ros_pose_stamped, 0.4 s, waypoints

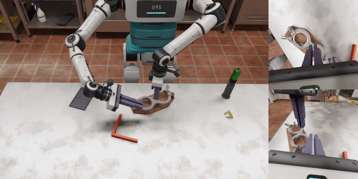R 552 -92 97, 3 90 -43, 99 -9 -10, 8. L 497 -7 99, 0 0 -100, 97 -23 0, 6. Base. Camera 1245 -138 984, -67 2 -74, 2 100 0
right_pose: {position: {x: 0.5520, y: -0.0918, z: 0.0966}, orientation: {x: -0.643, y: -0.551, z: -0.361, w: 0.390}}
right_gripper: {position: 0.0076}
left_pose: {position: {x: 0.4972, y: -0.0069, z: 0.0994}, orientation: {x: 0.785, y: 0.619, z: 0.000, w: 0.002}}
left_gripper: {position: 0.0062}
base: {forward: 0.0000, left: 0.0000, turn_left: 0.000}

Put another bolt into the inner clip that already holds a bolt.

right_pose: {position: {x: 0.5379, y: -0.1394, z: 0.0919}, orientation: {x: -0.791, y: -0.377, z: -0.231, w: 0.422}}
right_gripper: {position: 0.0088}
left_pose: {position: {x: 0.4348, y: 0.0043, z: 0.0804}, orientation: {x: 0.849, y: 0.529, z: -0.005, w: 0.001}}
left_gripper: {position: 0.0038}
base: {forward: -0.0001, left: 0.0000, turn_left: 0.000}
